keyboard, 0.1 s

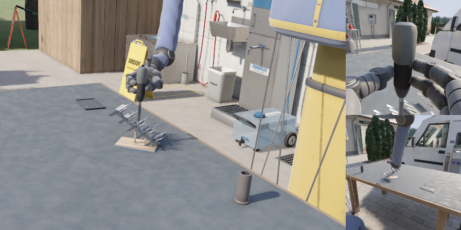R -80 431 1553, -12 8 -99, -99 1 12, 25, tips 0 -25 176, 15 22 178, -15 23 177. Base. Camera 657, 3 32 95, 100 -8 0

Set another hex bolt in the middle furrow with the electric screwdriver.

> f2 w1 x15
